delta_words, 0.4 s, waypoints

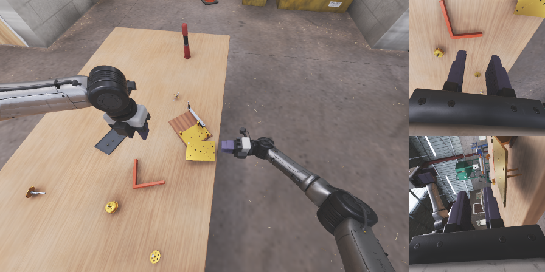R 85 626 308, -100 0 4, 0 100 0, 22. L -203 418 256, 0 100 0, 99 0 -11, 32. Base. Head 8 60. Camera 711, 0 87 50, 100 0 0

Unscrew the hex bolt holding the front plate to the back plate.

R left 15 down 45 near 1 ccw 1 close 8 L right 0 B500500500
